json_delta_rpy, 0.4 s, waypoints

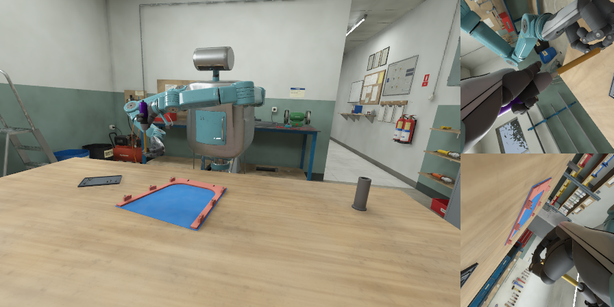R 516 -120 105, 98 -1 -19, 1 100 0, 0, tips 17 40 106, 19 52 108, 7 45 63. L 544 -162 256, 60 -71 -36, 77 63 4, 0, tips 65 -96 79, 21 -29 74, 5 -27 62. Base. Camera 1187 598 353, -89 -40 -24, -42 91 4

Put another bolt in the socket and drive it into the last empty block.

{"right": {"position": {"x": -0.1, "y": 0.0, "z": 0.1}, "rotation": {"roll": 0.0, "pitch": 0.1, "yaw": -0.1}, "thumb": {"thumb_x": 0.0, "thumb_y": 4.9, "thumb_z": -2.3}, "index": {"index_x": 1.0, "index_y": -5.7, "index_z": -3.5}, "middle": {"middle_x": 0.0, "middle_y": -0.5, "middle_z": 0.4}}, "left": {"position": {"x": -0.3, "y": -1.2, "z": -2.0}, "rotation": {"roll": 0.2, "pitch": 0.2, "yaw": 0.0}, "thumb": {"thumb_x": -0.5, "thumb_y": 0.3, "thumb_z": 0.9}, "index": {"index_x": 0.5, "index_y": -0.5, "index_z": -7.4}, "middle": {"middle_x": 0.3, "middle_y": -5.1, "middle_z": -4.5}}}
